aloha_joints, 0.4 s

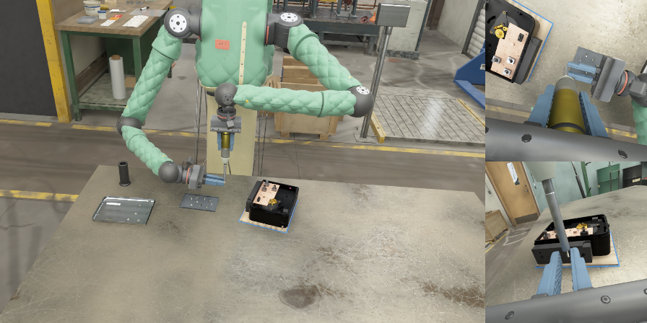R joints 14 28 -34 101 -72 55 -78, 642 5 111, 1 99 -12, 100 -1 -1, 14. L joints 73 33 -82 116 75 -96 82, 645 17 271, 0 1 -100, 0 -100 -1, 34. Torso joints 796. Base. Camera 2036 102 1041, -86 -1 -51, -4 100 5
[1.268, 0.569, -1.427, 2.023, 1.316, -1.670, 1.425, 0.31, 0.238, 0.489, -0.599, 1.770, -1.261, 0.967, -1.354, 0.13, 0.796, 0.000, 0.000, 0.000]

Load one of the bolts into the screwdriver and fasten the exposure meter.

[1.263, 0.570, -1.424, 2.023, 1.319, -1.660, 1.419, 0.01, 0.237, 0.486, -0.596, 1.769, -1.254, 0.969, -1.360, 0.13, 0.796, 0.000, 0.000, 0.000]
